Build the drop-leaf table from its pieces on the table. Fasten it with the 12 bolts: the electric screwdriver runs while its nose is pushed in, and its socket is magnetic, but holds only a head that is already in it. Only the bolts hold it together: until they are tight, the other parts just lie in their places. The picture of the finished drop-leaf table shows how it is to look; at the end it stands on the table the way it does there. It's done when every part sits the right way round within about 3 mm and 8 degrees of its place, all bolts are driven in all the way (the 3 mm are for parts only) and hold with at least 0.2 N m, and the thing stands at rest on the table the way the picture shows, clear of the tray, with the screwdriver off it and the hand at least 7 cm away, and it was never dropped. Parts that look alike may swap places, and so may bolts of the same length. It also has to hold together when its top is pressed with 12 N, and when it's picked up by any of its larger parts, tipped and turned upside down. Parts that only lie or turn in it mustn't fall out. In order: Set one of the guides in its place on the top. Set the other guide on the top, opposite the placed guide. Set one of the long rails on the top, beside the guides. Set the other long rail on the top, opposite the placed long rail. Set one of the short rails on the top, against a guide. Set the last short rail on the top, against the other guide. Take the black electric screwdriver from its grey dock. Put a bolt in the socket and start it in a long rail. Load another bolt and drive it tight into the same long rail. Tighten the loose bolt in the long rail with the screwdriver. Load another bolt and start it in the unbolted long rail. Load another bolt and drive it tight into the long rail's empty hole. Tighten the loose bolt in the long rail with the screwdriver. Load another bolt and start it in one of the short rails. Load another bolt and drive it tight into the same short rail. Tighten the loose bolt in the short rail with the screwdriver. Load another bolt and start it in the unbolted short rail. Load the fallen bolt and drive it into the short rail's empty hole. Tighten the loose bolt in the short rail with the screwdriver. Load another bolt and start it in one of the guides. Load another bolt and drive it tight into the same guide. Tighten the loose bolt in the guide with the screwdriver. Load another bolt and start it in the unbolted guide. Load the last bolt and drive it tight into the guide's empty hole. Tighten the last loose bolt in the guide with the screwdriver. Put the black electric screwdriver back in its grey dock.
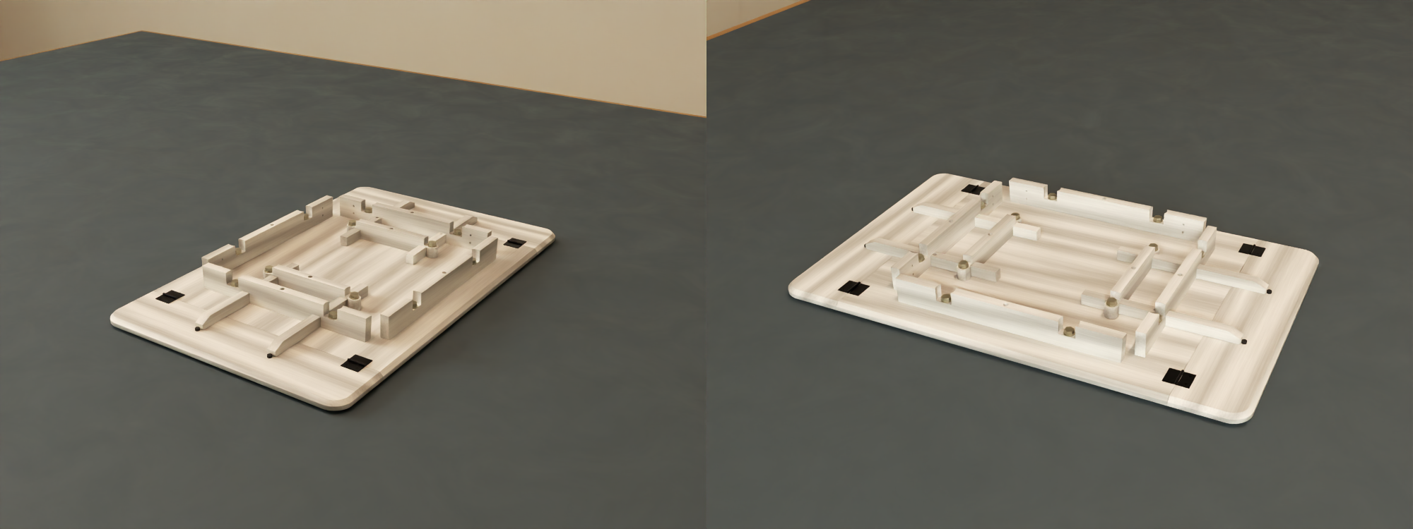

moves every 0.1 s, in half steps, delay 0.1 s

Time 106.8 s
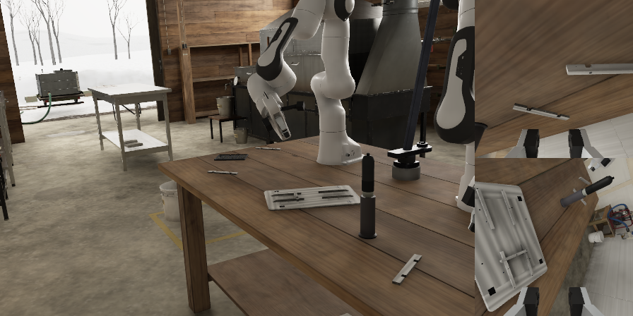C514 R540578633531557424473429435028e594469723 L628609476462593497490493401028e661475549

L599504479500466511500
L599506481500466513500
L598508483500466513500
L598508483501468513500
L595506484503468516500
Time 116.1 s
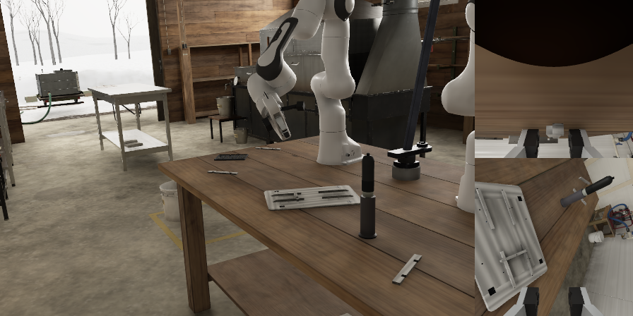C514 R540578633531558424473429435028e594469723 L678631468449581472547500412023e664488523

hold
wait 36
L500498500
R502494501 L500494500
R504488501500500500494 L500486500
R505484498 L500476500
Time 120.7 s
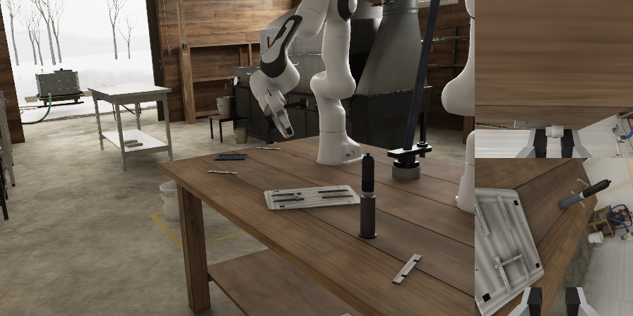C514 R543576629531558424473429435022e596469723 L676621469449582475546501411013e668481532

R510522472 L422464537515516495500
R507512481 L415464541515518495500
R503506492 L411460540515518495500
R501502498 L409458539515516495500
L411458538515516495500
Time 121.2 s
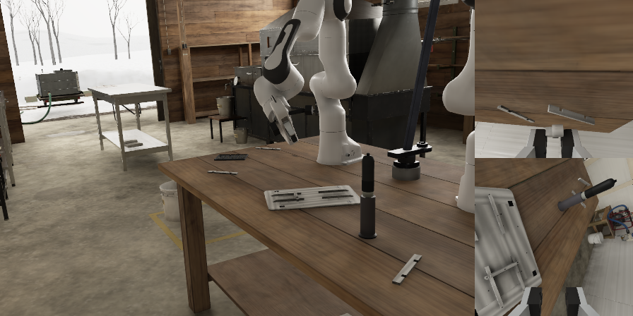C514 R546581622530558424474428435022e590470719 L656611479451587492534511407013e671473548

L414458536514516497500
L416458537513514499500
L416456537513514500500
L418456538513514500500
L418454536513514500500
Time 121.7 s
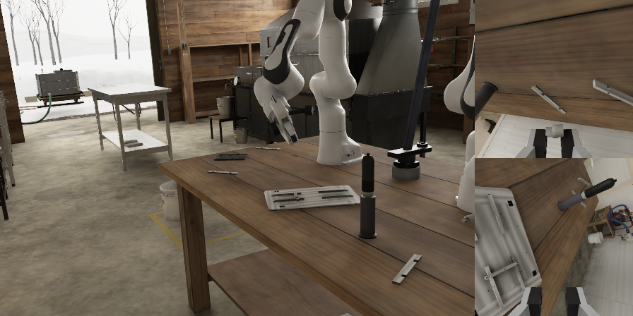C514 R546581622530558424473428435022e590470719 L633600489454588510522522405013e677469559

L418454538513514500500
L417454540513514500500
L419456540513512500500
L419458540513512500500
L419460545514512503500
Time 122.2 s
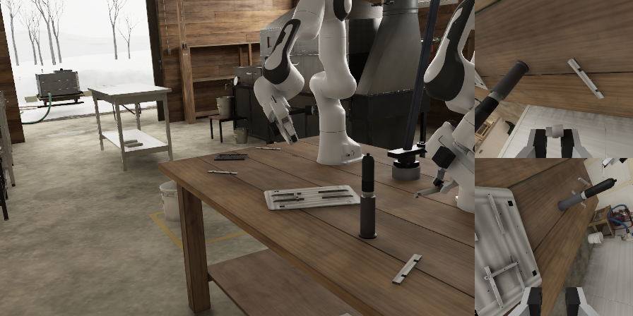C514 R546581622530558424473429435022e590470719 L611588499457587525511533406013e679468565

L420460549514512503500
L421460552512512502500
L422462556512512502500
L425466560513512505500
L428468563513510505500
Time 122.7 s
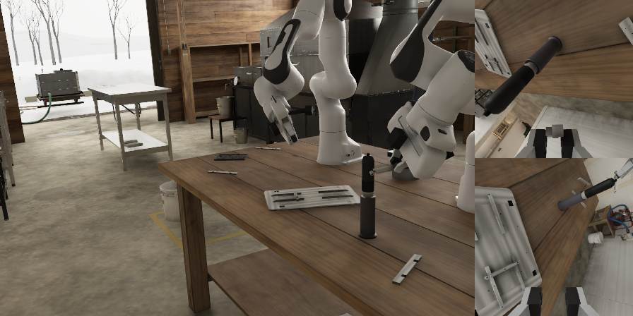C514 R546581622530558424473429435022e590470719 L589577513460583540501543410013e676468566

L430472568512510502500
L432474573512510502500
L437480579513510505500
L440482582513510505500
L447490585511510504500
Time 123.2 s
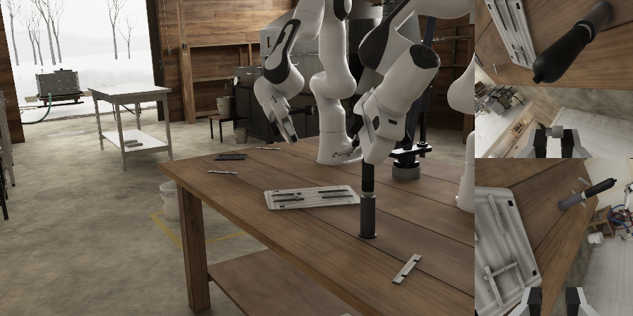C514 R546581622530558424473429435022e590470719 L571570531463576552491553416013e672469567

L452494589511508504500
L457502593511508504500
L463506595511508504500
L470512598509508503500
L477516598509506503500
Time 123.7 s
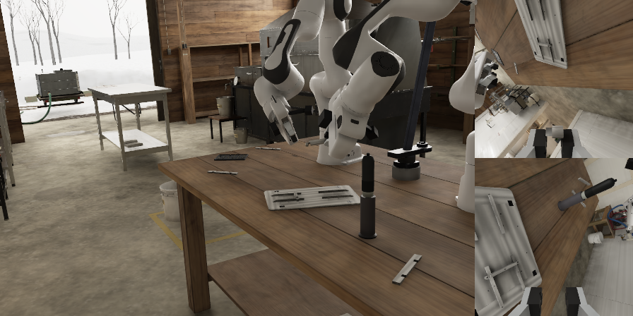C514 R546581622530558424473429435022e590470719 L558569556466569563482561423013e666469568

L483522598509506503500
L488528596509506503500
L492530597508506503500
L496532599508504503500
L498534597508504503500
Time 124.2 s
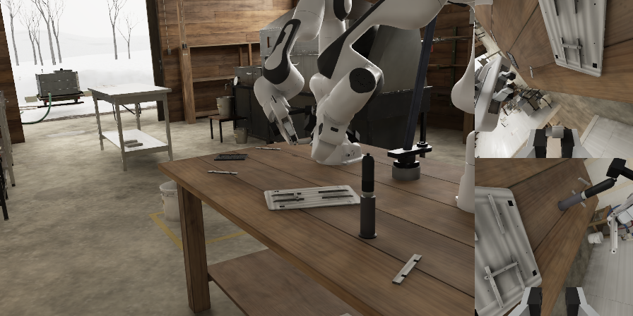C514 R546581622530558424473429435022e590470719 L554575582468563571476567429013e661470571

L501538596508504503500
L503536589506504502500
L505532579506502502500
L504524557
L503516537502502501500
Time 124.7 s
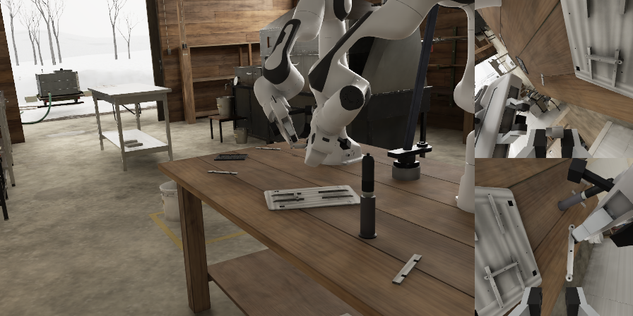C514 R546581622530558424473429435022e590470719 L554584606469558575473570434013e653473575

L501506515
hold
hold
hold
hold
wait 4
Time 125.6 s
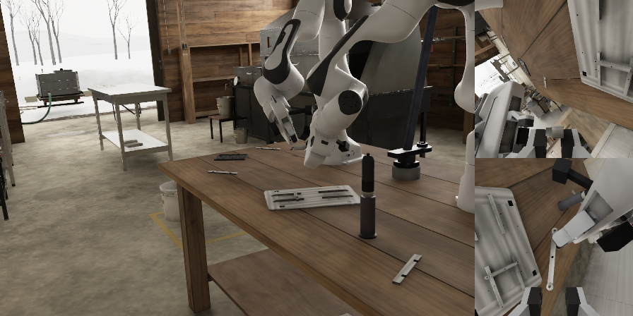C514 R546581622530558424473428435022e590470719 L554587611470558576472571435013e652473576

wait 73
R501502498
R502504494501502498500
R503508491501504496500
R507512488500504496500
R508516484499504497500
R508518479499506497500
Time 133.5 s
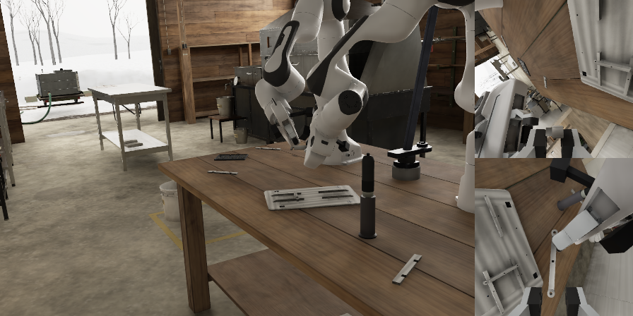C514 R547583620530557423470429436022e588471718 L554587611470558576472571435013e652473576

R507518481500506496500
R506514485500504496500
R504510489499504497500
R503506492
R501504496
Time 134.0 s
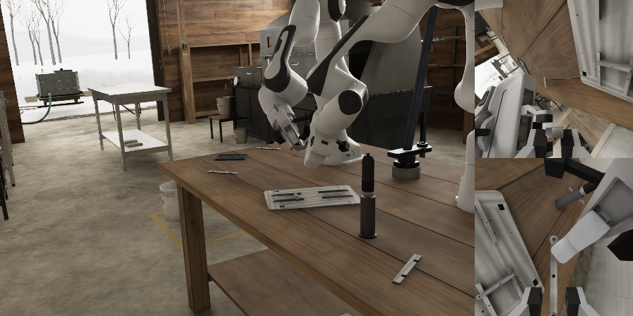C514 R548587616528555422465430438022e583472715 L554587611470558576472571435013e652473576

hold
hold
R500500500500500500478
hold
hold
hold
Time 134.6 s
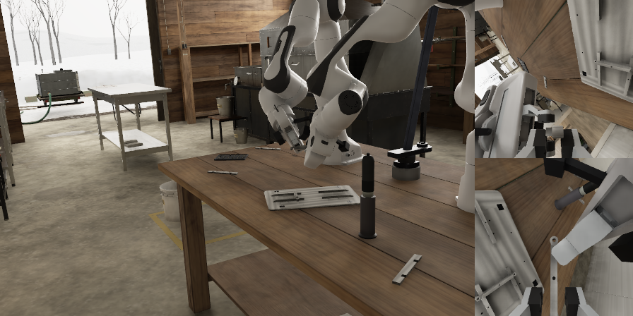C514 R548587615528555422465430438014e582473715 L554587611470558576472571435013e652473576

hold
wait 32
L499500502500500500515
hold
hold
hold
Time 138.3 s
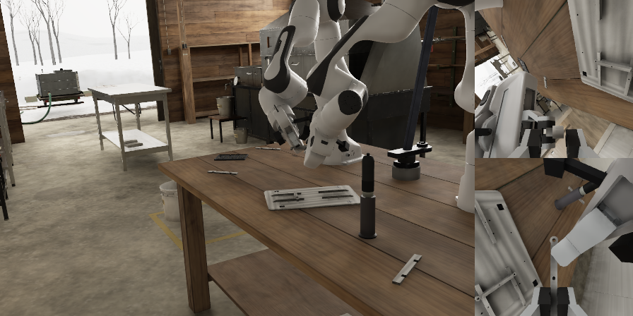C514 R548587615528555422465430438006e582473715 L554587611470558576472571435028e652473576

L501498498
L505494493
L505490487
L508484477
L512478468
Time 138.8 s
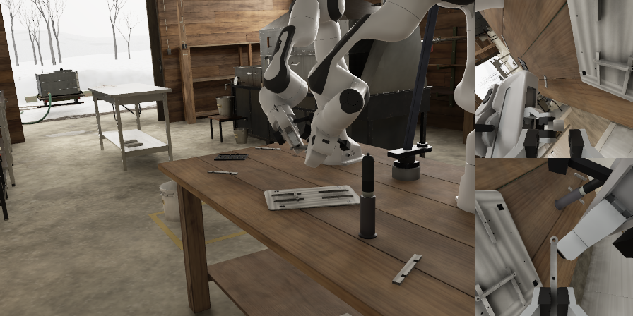C514 R548587615528555422465430438006e582473715 L555585610470558576472571435028e653473576

L513472460499500502500
L512470451497504503503
L508472439492510505500
L504478427488514510500
R503502499504496506500 L501480417484520515500
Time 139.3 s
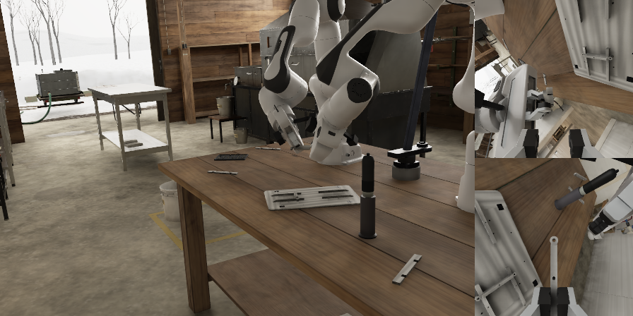C514 R548587615528555422465430438006e582473715 L558578596471560575466567434031e661470574

R507508498510490514500 L500484408479524516500
R515518499516480525500 L501486406477528517500
R522526499525468537500 L501488404477530517500
R526532499532458546500 L503492401477530517500
R527532497535450549500 L506496404477532517500
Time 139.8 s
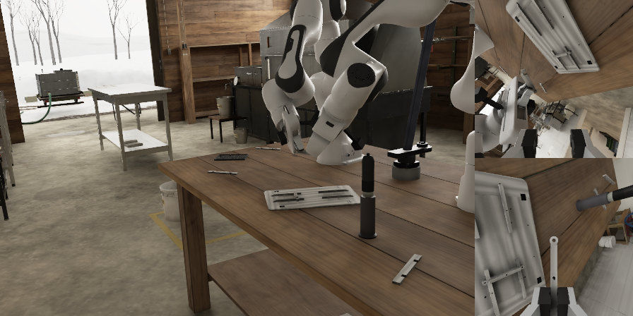C514 R552591616528572437494435424006e583473713 L558574572478569568441546434031e663470570

R525530494534448547500e507506475 L507498411479532516500
R525530494532446540500e513506471 L506500415479532516500
R527530497534444534500 L508502415479536516500
R528530500536442528500e510512467 L510504414480538514500
R530532500540438523500 L516512412478540513500
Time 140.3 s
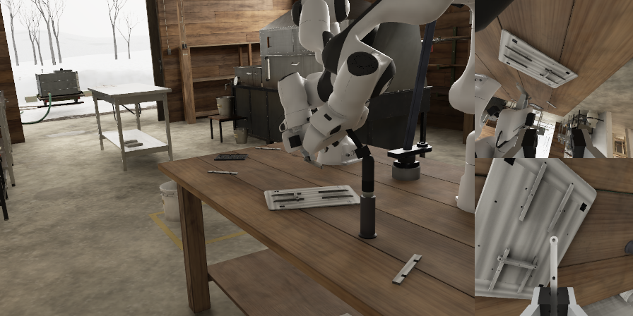C514 R558600615519596477554470421006e584475706 L561574548486579560416523451031e660471565

R528532500542434518500 L519518409477542515500
R526532499545432510500 L520526411480544514500
R526530499547432505500 L522530412481544512500
R526530499550434497500 L523536415481544510500
R529530498550438493500 L525540415481544510500
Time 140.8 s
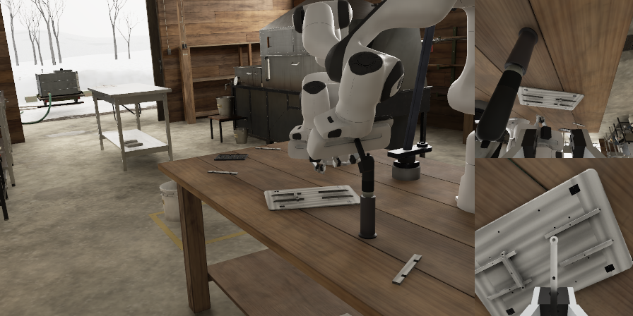C514 R566608615507596526593503464006e583482693 L566579524497588548401504486031e654474559

R524534498544448491500 L528546419485542507500
R520534499536460490500 L529548421485540507500
R513538500524474492500 L530554424487540506500
R509540499513486494500 L530556424488538504500
R504540500505494498500 L533558427489536502500
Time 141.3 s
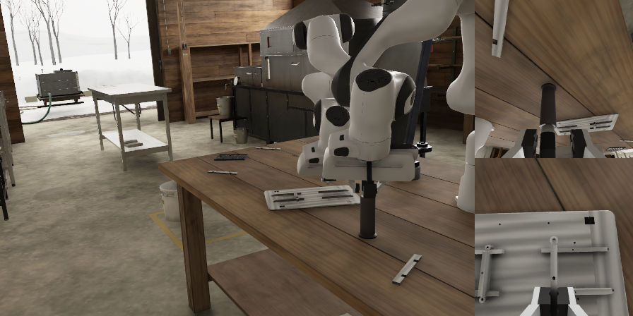C514 R570617615498583556600500503006e581495677 L574592502507593535403497526031e648478552

R502536501 L533558429489536502500
R501526498 L532560431491534501500
R500518500 L531562433493530502500
R500508500 L525560443493526502500
L520560456494520500500
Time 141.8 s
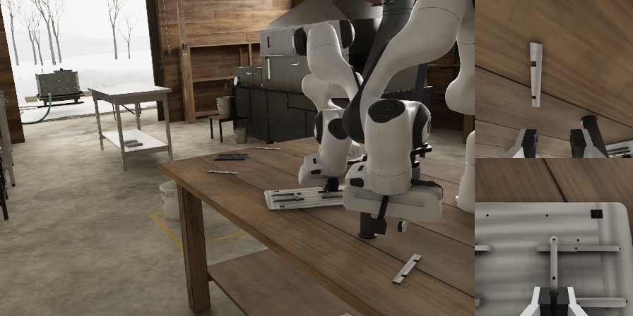C514 R571625615498582557600500504006e580501673 L583608484515596525417499555031e640486543

L512552474496512500500
L507544486498506499500
L502532494
L500522500
L500508500
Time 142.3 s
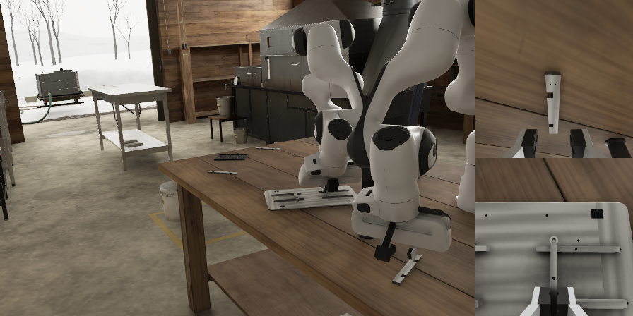C514 R571625615498582557600500504006e580501673 L585620478517596522422500562031e636493537

L499502502
hold
hold
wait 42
R500504500
R501508498501502498500
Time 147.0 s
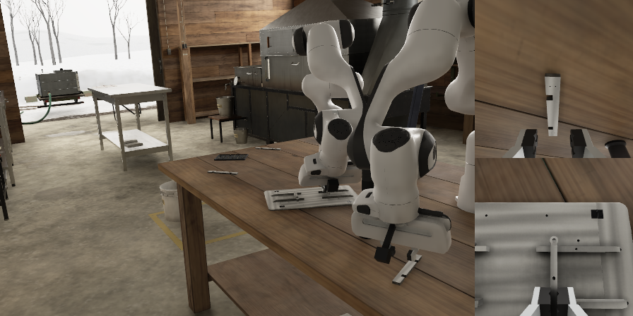C514 R571625615498582557600500504006e580501673 L585620478517596521422500562031e635493537

R500510500
R498508499
R500508500
R500506500
R500506500
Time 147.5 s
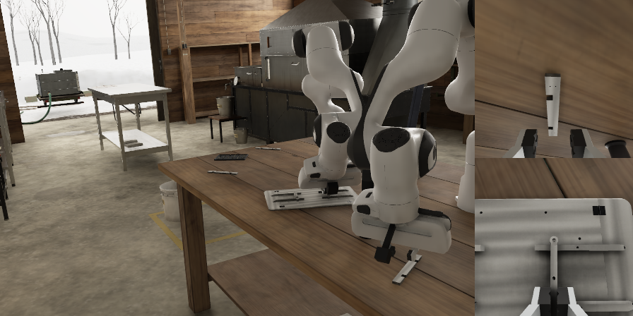C514 R571627615499582557600499503006e580502672 L585620478517596521422500562031e635493537

R500506500
R500508500
R500506500
R500506500
R500506500
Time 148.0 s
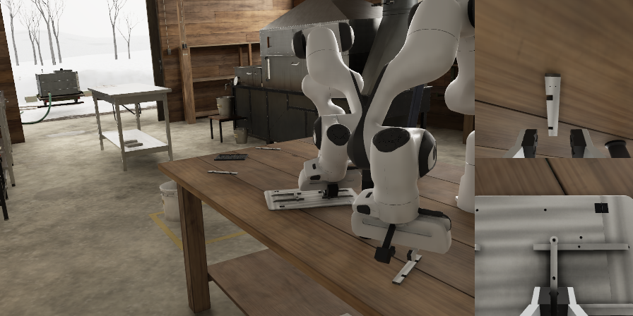C514 R571629614499582557600499504006e579503671 L585620478517596521422500562031e635493537

R500500500
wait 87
R500500500500500500514
R500500500500500500511 L499502497
L496506494
R500494500 L493512489
R500488500 L490518486
R500476500 L489524483
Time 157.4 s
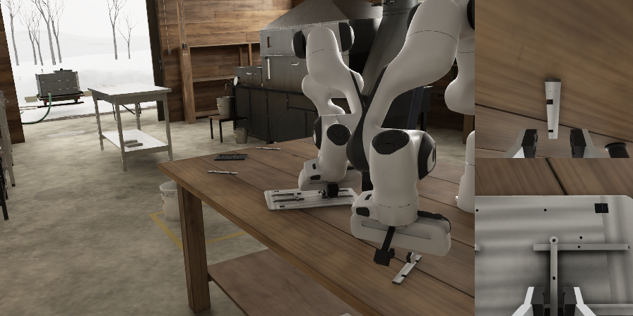C514 R571628615499582557600499504017e580503672 L584621477517596521422500562031e634495536

R500468500 L487528484
R500462500 L491528490
R500462500 L496528494
R500470500 L499524497
R500480500 L500520500
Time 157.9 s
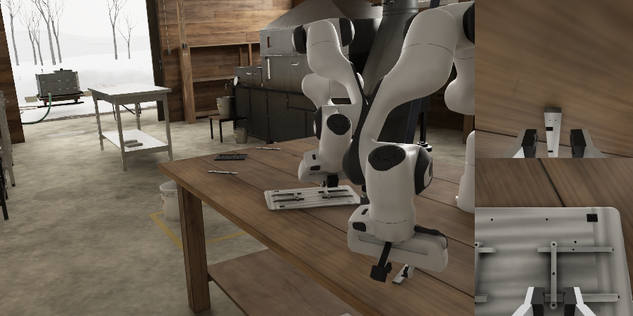C514 R571620615499582557600499504017e581498675 L582628474517596521422500562031e631501533

R500492500 L500512500
L501506498
L501504498
L500504500
hold
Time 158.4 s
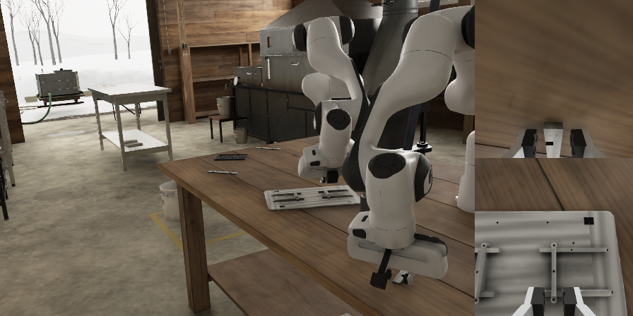C514 R571617614499582557600499504017e581497676 L582632474517596521422500562031e630503532

hold
hold
L500500500500500500469
hold
hold
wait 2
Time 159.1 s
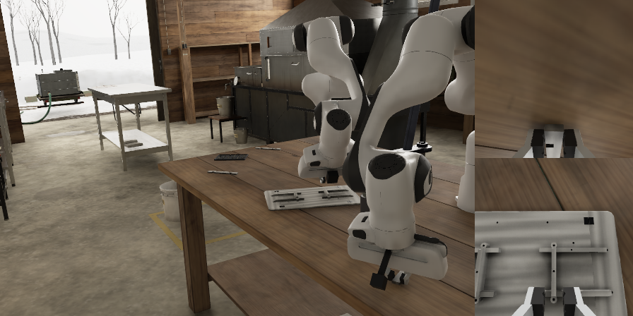C514 R571617614499582557600499504017e581497676 L582632474517596521422500562017e630503532

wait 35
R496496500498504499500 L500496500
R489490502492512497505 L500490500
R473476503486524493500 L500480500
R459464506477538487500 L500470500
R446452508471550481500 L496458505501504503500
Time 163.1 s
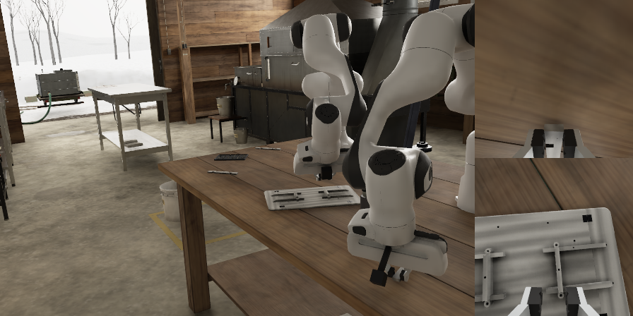C514 R567614615509586551600495491022e579494679 L582629474517596521422500562017e630502532

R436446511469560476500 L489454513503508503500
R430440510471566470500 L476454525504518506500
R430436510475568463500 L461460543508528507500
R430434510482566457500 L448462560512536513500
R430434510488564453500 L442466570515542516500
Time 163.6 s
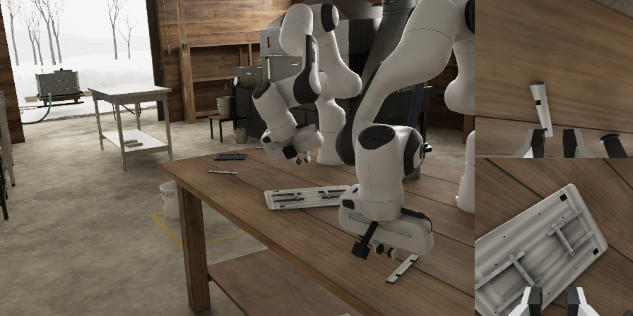C514 R550599617550586512575464444022e572484696 L576618481515596523433493574012e634495536

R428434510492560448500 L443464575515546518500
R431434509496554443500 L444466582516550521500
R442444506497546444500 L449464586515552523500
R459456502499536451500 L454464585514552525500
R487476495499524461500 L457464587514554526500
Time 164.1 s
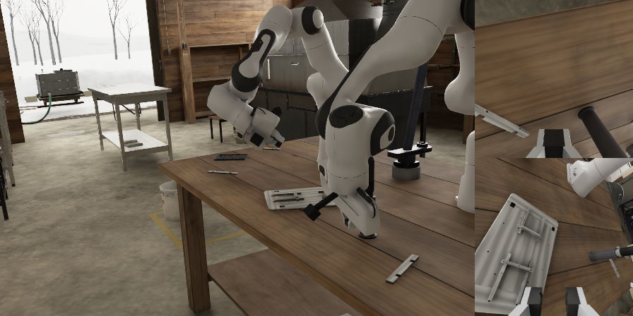C514 R534583619580555475517439423022e561485704 L561608502510595530476473593000e636490541

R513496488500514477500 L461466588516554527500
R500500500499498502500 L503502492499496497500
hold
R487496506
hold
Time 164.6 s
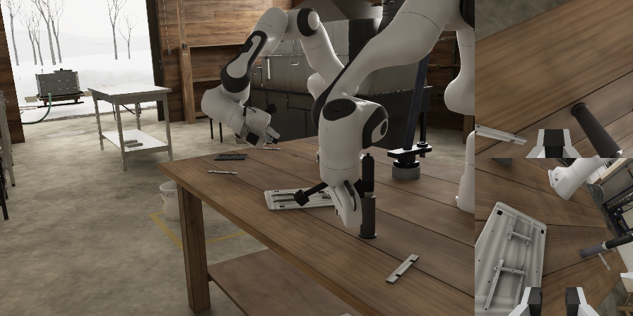C514 R532581619583548470507438422022e558487705 L558606508508594532491469595000e637488543

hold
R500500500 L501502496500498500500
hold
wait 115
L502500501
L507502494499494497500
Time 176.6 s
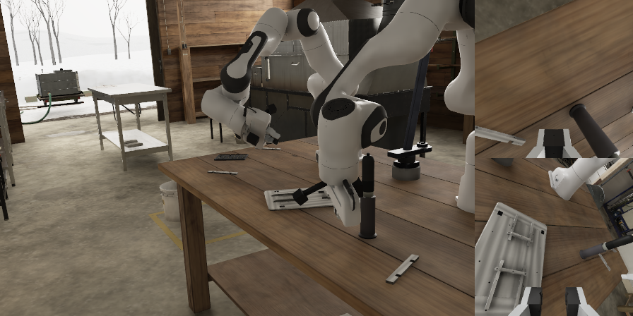C514 R532581619583547470507438422022e558487705 L558606508508595532491469595000e637488543

L514504484498488495531
L528510465493478489500
L541514451491466484500
L553518438488456481500
L558518430486452480500
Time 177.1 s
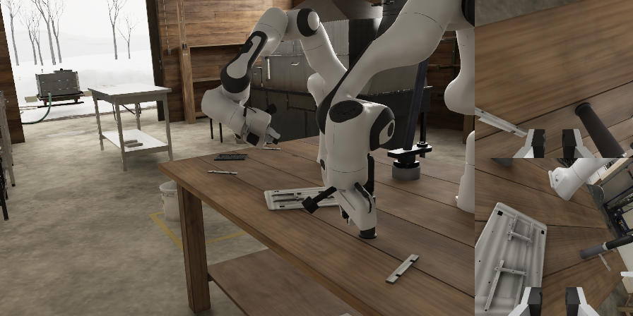C514 R532581619583547470507438422022e558487705 L564608501510595529473474593023e638488542

L561518427484450479500
L561520429484452481500
L551524438485458484500
L540530449488466487500
L525534467493480491500
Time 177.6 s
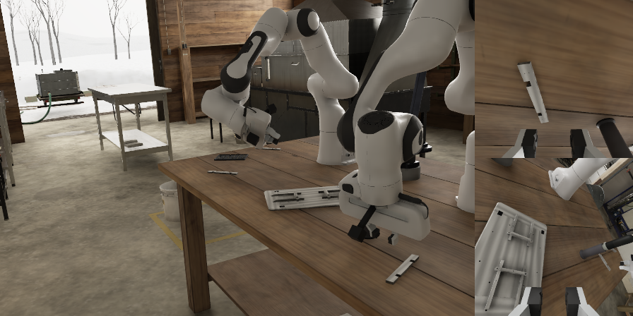C514 R532581619583547470507438422022e558487705 L579613483515596522432494573031e637490539

L513534483495490496500
L506528496
L503518499
L500510500
hold
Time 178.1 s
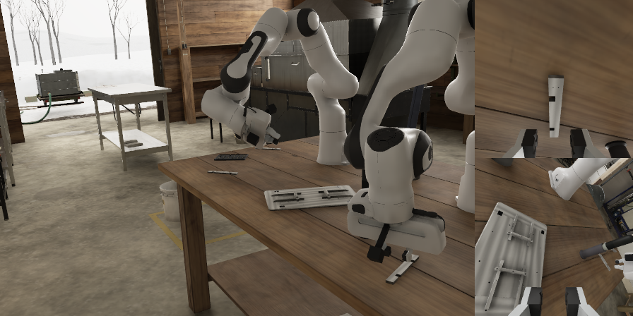C514 R532581619583547470507438422022e558487705 L583621478517596520424500566031e635494536

hold
hold
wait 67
L497502497501500498500
L494506493
L489512490
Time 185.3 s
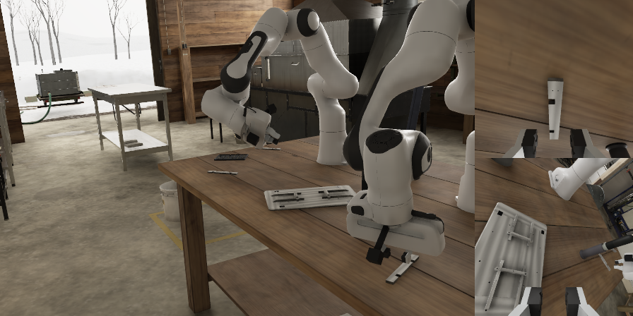C514 R532581619583547470507438422022e558487705 L582621478518596520425500566031e634495536

L486518486500502500500
L485524488
L489528490
L494526493500500500500
L498524495
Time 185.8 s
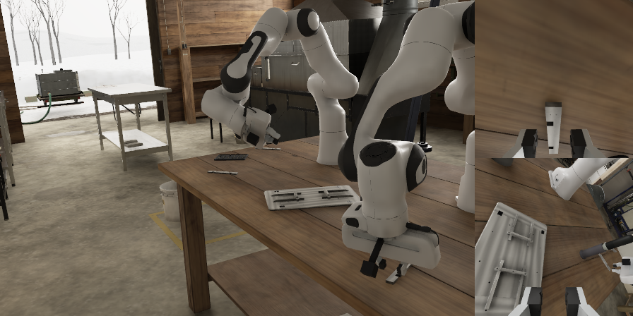C514 R532581619583547470507438422022e558487705 L579627475519596520425500567031e631500533

L499520497
L500516500
L500510500
L500506500
L500504500
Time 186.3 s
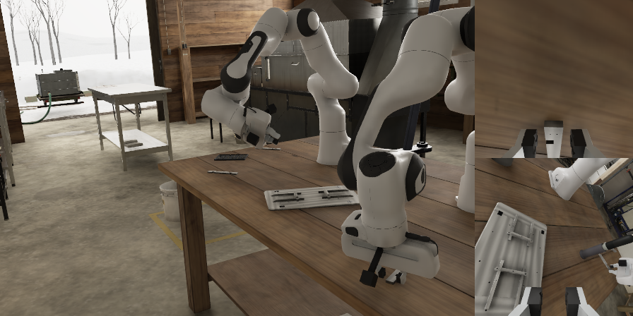C514 R532581619583547470507438422022e558487705 L579631475519596520425500567031e629503532

hold
hold
L500500500
hold
L500500500500500500469
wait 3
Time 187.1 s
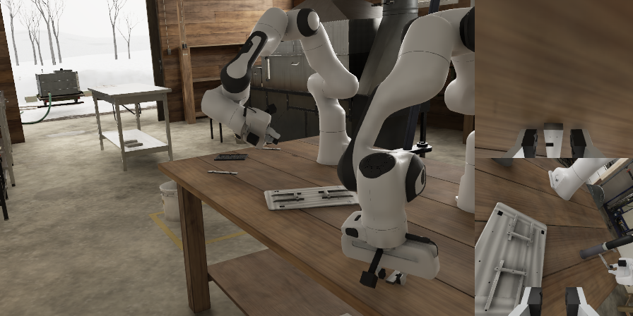C514 R532581619583547470507438422022e558487705 L579632475518596520425500567028e629503531

hold
hold
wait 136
R501500503502506501500 L500498500
R501498509502512501500 L500492500
R502494518500524500500 L500480500
